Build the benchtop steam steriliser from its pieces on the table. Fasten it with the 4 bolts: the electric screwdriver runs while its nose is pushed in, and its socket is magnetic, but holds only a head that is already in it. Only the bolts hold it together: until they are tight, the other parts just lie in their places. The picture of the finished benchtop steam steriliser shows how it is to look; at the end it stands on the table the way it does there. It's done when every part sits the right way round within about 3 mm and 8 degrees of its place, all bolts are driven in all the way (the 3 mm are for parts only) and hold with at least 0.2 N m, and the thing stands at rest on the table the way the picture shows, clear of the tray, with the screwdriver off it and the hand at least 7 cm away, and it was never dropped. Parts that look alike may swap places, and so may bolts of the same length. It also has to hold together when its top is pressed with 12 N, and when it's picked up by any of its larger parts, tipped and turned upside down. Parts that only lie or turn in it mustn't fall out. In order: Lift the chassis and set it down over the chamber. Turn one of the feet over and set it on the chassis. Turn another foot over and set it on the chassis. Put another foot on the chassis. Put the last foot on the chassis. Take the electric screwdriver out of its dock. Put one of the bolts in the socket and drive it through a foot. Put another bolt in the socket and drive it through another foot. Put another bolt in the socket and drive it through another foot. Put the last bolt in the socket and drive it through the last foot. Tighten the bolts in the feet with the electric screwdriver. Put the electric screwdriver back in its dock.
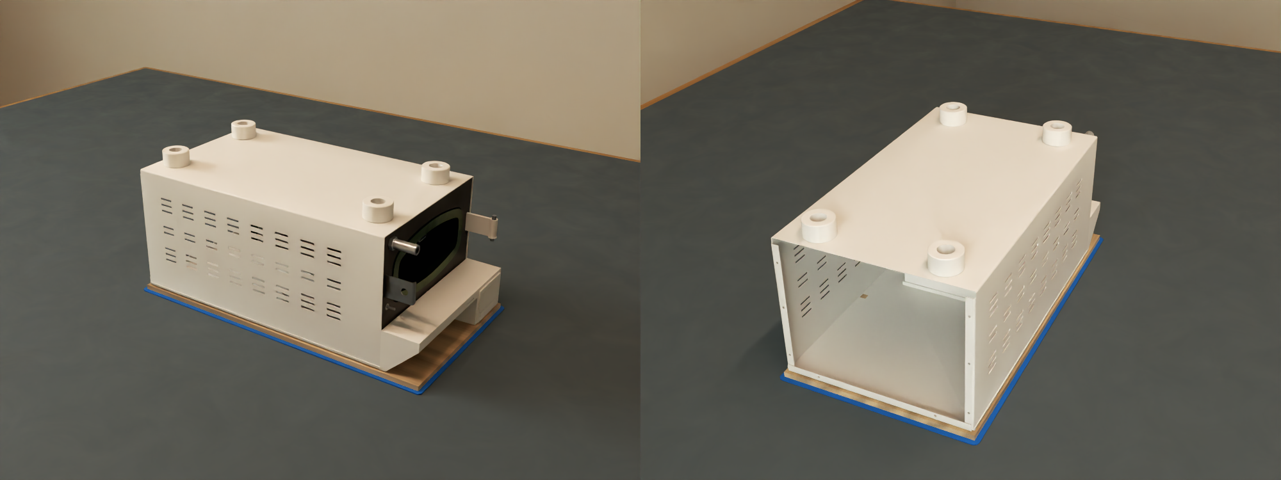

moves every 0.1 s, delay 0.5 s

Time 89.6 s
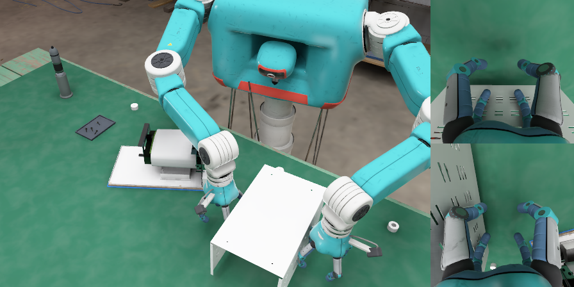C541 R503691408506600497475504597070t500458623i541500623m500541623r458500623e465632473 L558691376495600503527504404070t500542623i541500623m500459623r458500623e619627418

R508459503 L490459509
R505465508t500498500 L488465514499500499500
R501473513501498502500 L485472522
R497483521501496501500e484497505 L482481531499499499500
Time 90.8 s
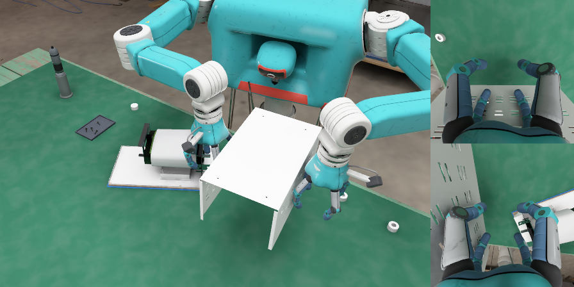C541 R493661425506600497469505595069t500459623i541500623m500541623r459500623e444618479 L551661397495600503532504405069t500542623i541500623m500460623r458500623e622612418

R495497524501497502500t500496500r493500500 L481496535500498499500
R499497517501497502500 L484495526
R503496510 L488495518
Rt500496500 L490496511499500500500m500493499
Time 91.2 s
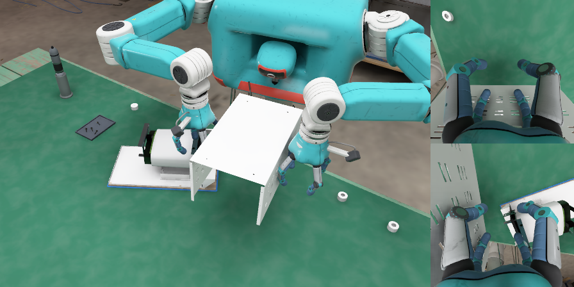C541 R487661437506600497465505593068t500460623i541500623m500541623r460500623e432619488 L545661411495600502537504407070t500542623i541500623m500459623r459500623e620611418

R508497501 L492496507
hold
Lr495500499
Lm500493500
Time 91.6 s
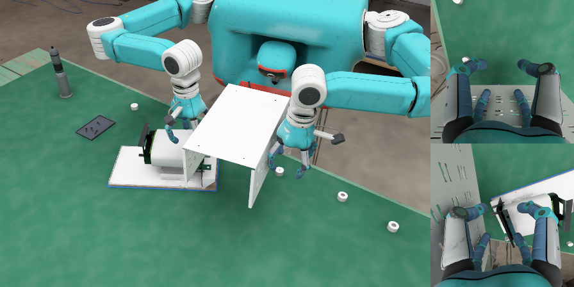C541 R482661445506600498462504592069t500459623i541500623m500541623r458500623e426619494 L541661421495600502539504408070t500542623i541500623m500459623r459500623e617611417

Rr494500499
Lr494500499
hold
Lm500494499r493500499
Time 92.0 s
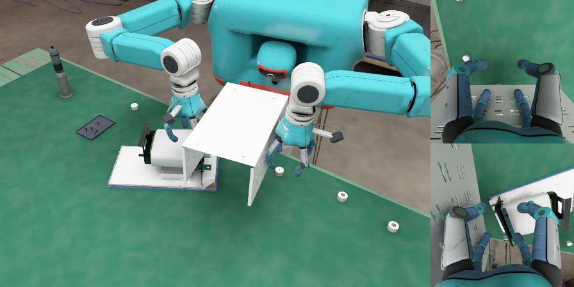C541 R482661445506600498462504592070t500458623i541500623m500541623r458500623e426619494 L541661421494600502539504408070t500542623i541500623m500459623r459500623e617611417

Rr493500499
Rt500497499 Lr492500500
Lm500494499
hold
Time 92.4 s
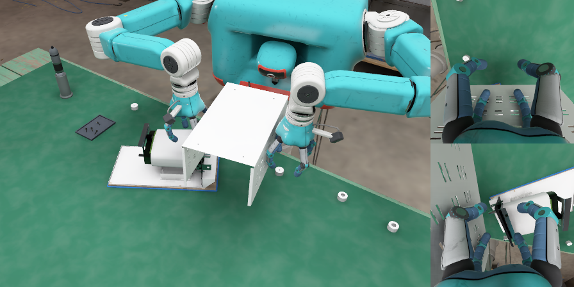C541 R482661445506600498462504592070t500458623i541500623m500541623r459500623e426619494 L541661421494600502539504408071t500542623i541500623m500458624r460500623e617611417

Lm500494499r493500499
hold
Rt500496500r492500499 Lm500494499
hold
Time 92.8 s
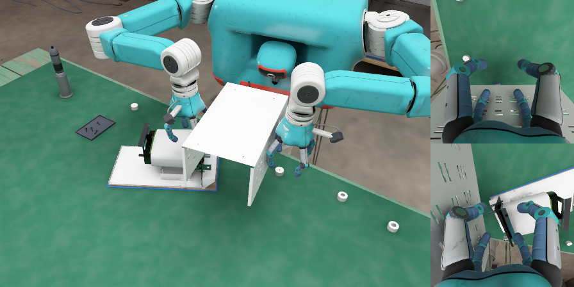C541 R482661445506600498462504592069t500459623i541500623m500541623r459500623e426619494 L541661421494600502539504408071t500542623i541500623m500458623r458500623e617611417

hold
Rt500496500
hold
hold
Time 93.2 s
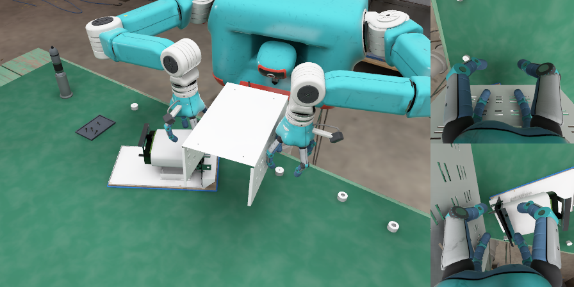C541 R482661445506600498462504592069t500459623i541500623m500541623r459500623e426619494 L541661421494600502539504408070t500542623i541500623m500458623r459500623e617611417

L492496505r492500499 B500500497
R506497502500500501500 L488496506499502499500 B500500485
R499497508500502501500r491500499 L479496507499504499500 B500500467
R491497515500505501500 L469495510499506499500 B500499451
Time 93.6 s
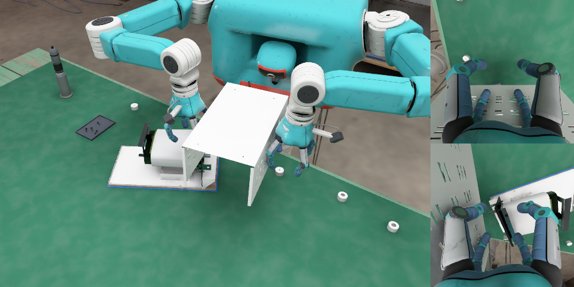C541 R482661445506600498462504592070t500458623i541500623m500541623r459500623e426619494 L541661421494600502539504408070t500542623i541500623m500459623r459500623e617611417

R488497517500505502500 L466495512499507499500 B500497444
R493497512500504502500 L472495511499505499500m500493499 B500495444
R500496505 L483496510 B500493452
R508496496501498501500 L494496508499500499500 B500491468
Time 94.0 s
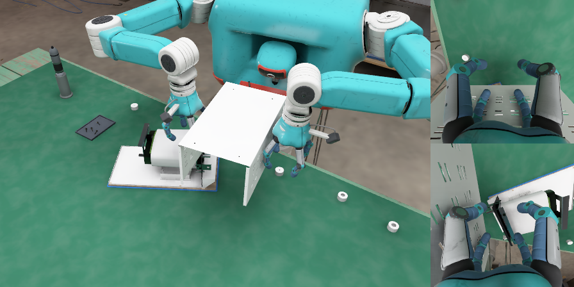C541 R477661449506600498468504595070t500458623i541500623m500541623r459500623e423619501 L535661422494600503533505406070t500542623i541500623m500459623r459500623e610612414

R515497486501495501500 L506496503499496499500 B500489486
R519497480501493502500 L513495501499494500500m500492499
R519496482501493502500 L512495502499495500500 B500488498
R515496489 L504495504 B500488497
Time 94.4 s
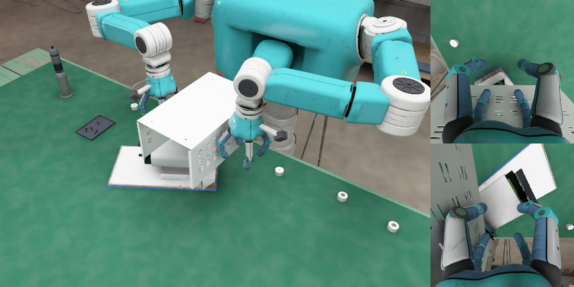C541 R461661468505600496490505599070t500458623i541500623m500541623r458500623e418619529 L511661428495600504511504401070t500542623i541500623m500459623r458500623e583612407

R510497494 B500488496
Rt500497499r492500500 Lm500492499 B500488494
R508496498 L494495508r494500499 B500487493
R507497499 L493495508 B500487492
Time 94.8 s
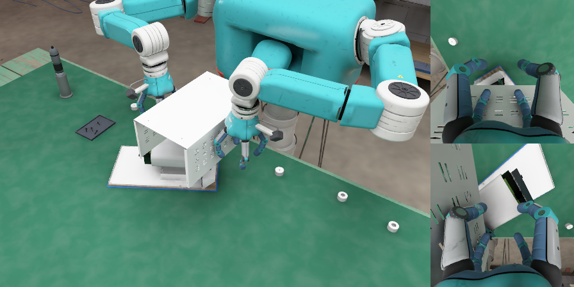C541 R463661465505600496486504599070t500458623i541500623m500541623r458500623e420619527 L515661427495600504515505401070t500542623i541500623m500459623r458500623e586612405

R507497499r494500499 L491495508 B500487490
R507497499t500495500r495500499 L491496508m500491499 B500487489
R507497500r496500499 L491496509 B500486489
R507497499500500501500 L492496509499501499500 B500486488
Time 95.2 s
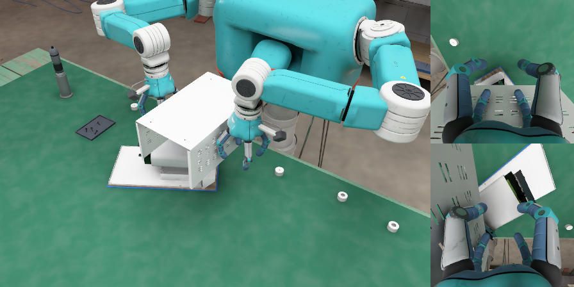C541 R462661466505600496487504599069t500459623i541500623m500541623r456500624e421619527 L514661428495600504514505401070t500542623i541500623m500459623r458500623e586612404

R507496499r496500499 L492495508 B501485486
R507496499 L492495508 B501485485
R506497498501499502500 L492496508 B501484488
Rr495500499 L494496508 B501483486
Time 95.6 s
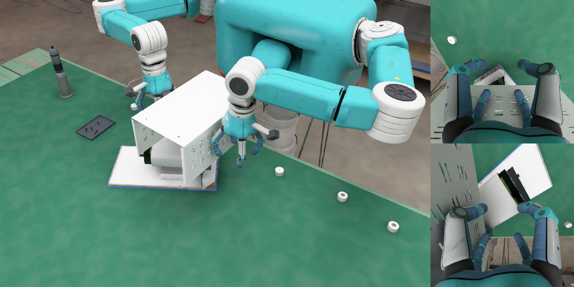C541 R460661469505600496490504599069t500459623i541500623m500541623r457500624e421619532 L510661429495600504511505401070t500542623i541500623m500459623r458500623e581612403

R507497498 L493495509499501500500 B501483484
R506497499 L492495510 B501482483
R506497500r495500499 L491495510 B501481482
R506496499 L492496509499501499500 B501480482
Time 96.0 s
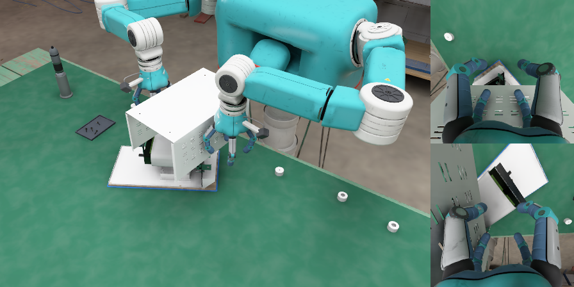C541 R457661473505600496495504600070t500458623i541500623m500541623r458500623e421619538 L505661431496600504506505400070t500542623i541500623m500459623r458500623e575612402

R507496498 L493496509 B502480482
R507497498501499502500r494500499 L493496509 B502479481
R506497498 L493496509 B502478483
L495495509 B503478480
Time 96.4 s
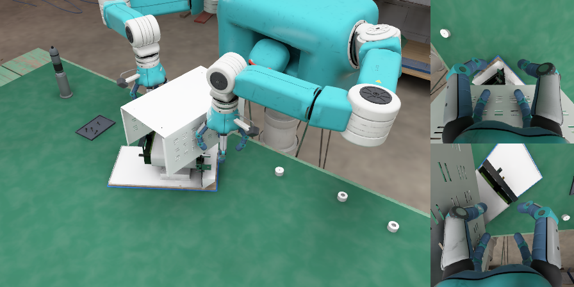C541 R455661478505600496500504600070t500458623i541500623m500541623r459500623e422619545 L500661434495600505501505400071t500542623i541500623m500458623r458500623e569612401

R507496498500499501500 L494495510 B503477480
R506497497 B503476483
R507497496r493500499 L495496509 B504475481
R507497497501499502500r492500500 L495495510 B505475481
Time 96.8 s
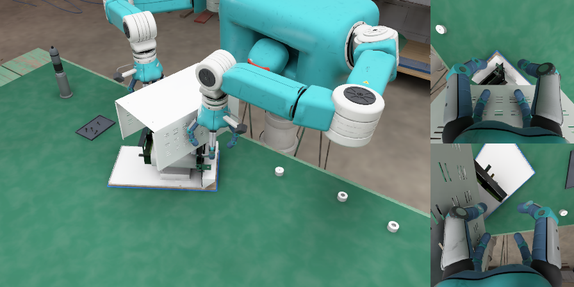C541 R452661484505600496506504600070t500458623i541500623m500541623r459500623e423619553 L495661437496600505495505400071t500542623i541500623m500458623r458500623e562612401

R506497496 B505474485
R507497493501498502500 L497496508 B504473486
B504472486
R507496496 L497496510 B504472483
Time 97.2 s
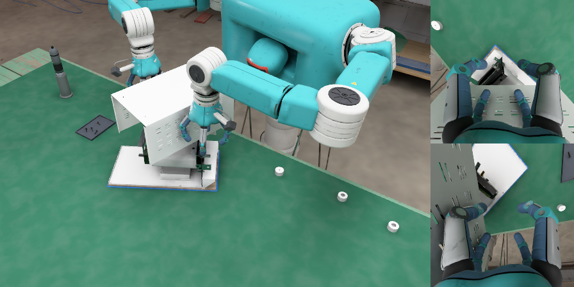C541 R450661490505600495512504599070t500458623i541500623m500541623r459500623e425619561 L490661441496600505489505401071t500542623i541500623m500458623r458500623e554612400

R505497497 L494496511 B504471485
R506497496501499501500 B504470485
B505470486
R507497494 B504469488
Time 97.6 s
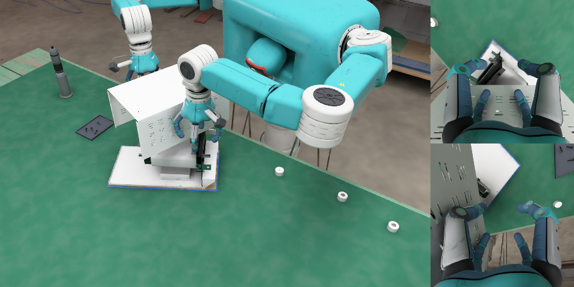C541 R448661495504600495516504599070t500458623i541500623m500541623r458500623e427619566 L486661443496600505485505401071t500542623i541500623m500458623r458500623e548612400

R506498492501498501500r495500499 L497496508498499499500 B504468494
R508497491 L500496507m500493499 B504468491
R507496494 L498495509499500500500 B504468491
B503467491
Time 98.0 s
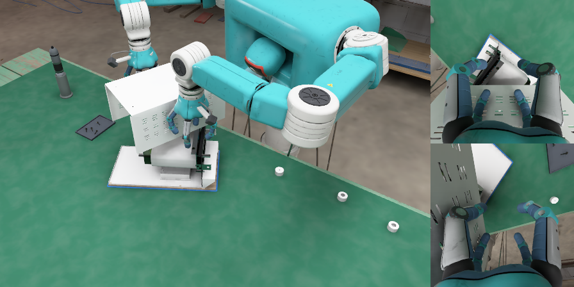C541 R446661501504600495522504598070t500458623i541500623m500541623r458500623e429619573 L481661447497600506479505402071t500542623i541500623m500458623r458500623e540612400

L496496509r494500500 B503467491
R507496495 L497496510m500493500 B504467490
L496496510 B504466492
R506497493501498502500 L498496508 B503466499
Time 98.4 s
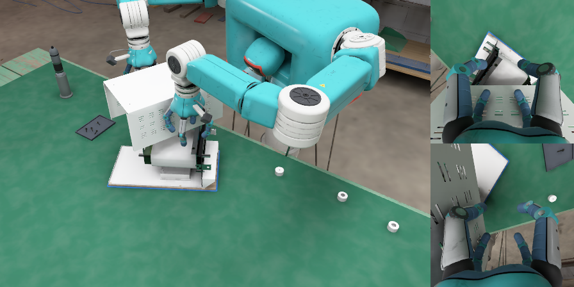C541 R445661502504600495522504597070t500458623i541500623m500541623r458500623e430619575 L480661448497600505479504402071t500542623i541500623m500458623r458500623e538611400

R508497489 L501495505499499500500m500494499 B503465500
R508497490501498501500r494500499 Lm500495499
Lr496500499
R507497494 L497496509m500495499
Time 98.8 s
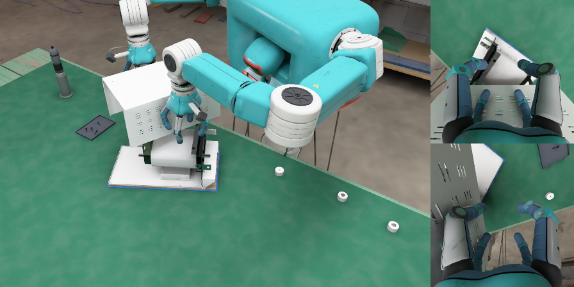C541 R444661505504600495525504597070t500458623i541500623m500541623r458500623e432619578 L477661450497600505476505403072t500542623i541500623m500457624r457500624e534612400

L498496508r496500499
Lm500495499
Rr493500499 Lm500495499
hold
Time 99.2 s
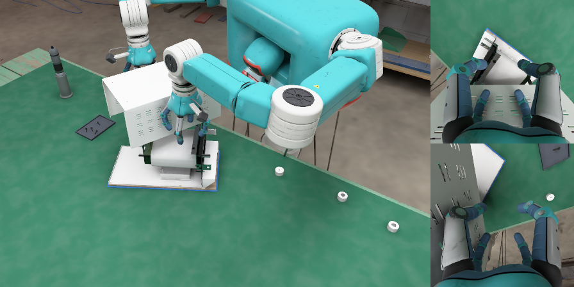C541 R444661503504600495524504597070t500458623i541500623m500541623r459500623e432619577 L478661449497600506477505403072t500542623i541500623m500457624r458500623e535612399

Lm500495499
Rt500497499 Lm500495499
hold
hold
Rt500496500r492500499 B500500500
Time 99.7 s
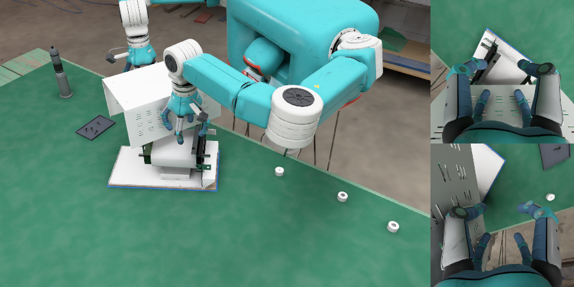C541 R445661503504600495524504597070t500458623i541500623m500541623r459500623e432619577 L479661449497600506477505403071t500542623i541500623m500458623r458500623e535612399

Lr496500499
R508496496501500502500 L496495509499502500500
R508496491501501501500 L494496502499503499500
R509497488501505501500r492500500 L490497497499506499500
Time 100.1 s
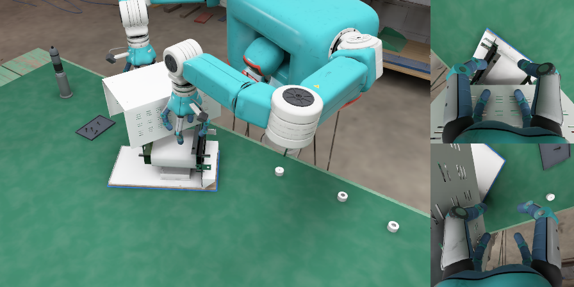C541 R445661503504600495524504597069t500459623i541500623m500541623r459500623e432619577 L479661449497600506477505403070t500542623i541500623m500459623r458500623e535612399

R513496491501509501500 L486496496498510500500
R514496493501513502500t500496500 L480495495498514500500r494500500
R514497492501515501500 L475495494499516500500m500494500
R514497489502516501500r494500499 L473497493499517500500
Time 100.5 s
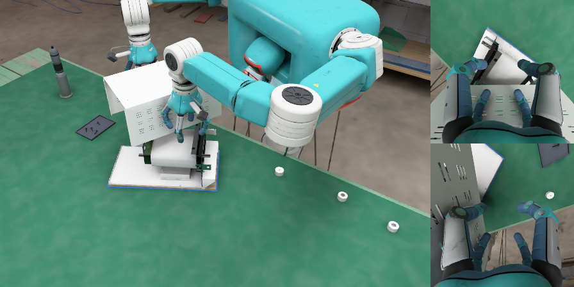C541 R445661504504600495525504597069t500459623i541500623m500541623r458500623e432619577 L478661449497600506475505403070t500542623i541500623m500459623r459500623e535612399

R514496487502516501500 L474497494499517500500
R515495486502516501500r495500499 L475497496499517501500
R515495486502516501500 L476497497500517501500
R513497486502514502500t500498500 L478500500500516501500
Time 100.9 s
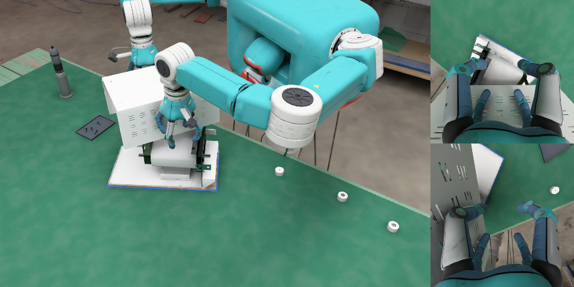C541 R448661502503600494540504592070t500458623i541500623m500541623r457500624e432619575 L472661443498600506461505408070t500542623i541500623m500459623r459500623e533612401

R511500486503512501500r495500499 L481502502499513501500
R508502488502508501500 L486503505499510501500m500495499
R506503490502505501500 L491503508499507501500
R504503492502503500500t500498499r495500499 L496503510
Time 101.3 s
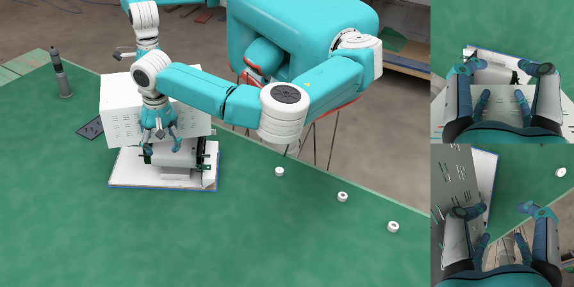C541 R453661498501600495563503577070t500457623i541500623m500541623r457500623e432618570 L460662435500600508438506422071t500542623i541500623m500458623r458500623e528613405

R503502493 L499502511
R502500494r495500499
Rr495500499
hold
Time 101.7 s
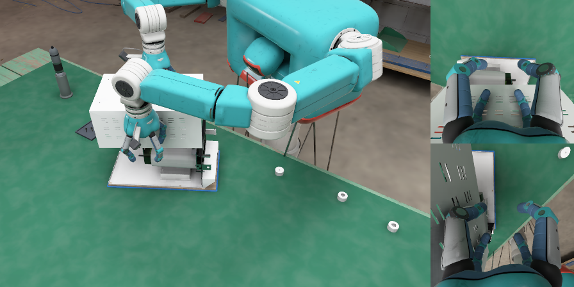C541 R455662496499600497572503569070t500458624i541500623m500541623r457500623e433619565 L454664432500600510428507431070t500542623i541500623m500458623r458500623e525615409

Rt500496500
hold
hold
Lm500494499
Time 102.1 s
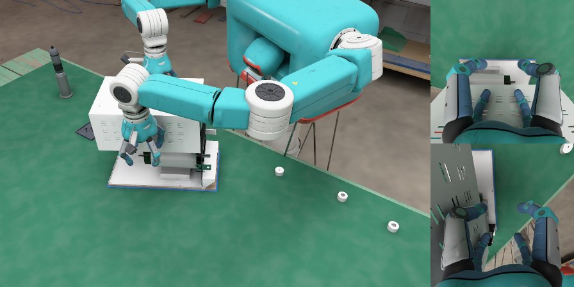C541 R456664496500600497574502568069t500459623i541500623m500541623r458500623e433620565 L454666432500600510427507432070t500542623i541500623m500459623r458500623e524615409

Rr494500500 Lr496500499
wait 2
Lr495500499
Rr494500499
Lm500493499
Lr494500500
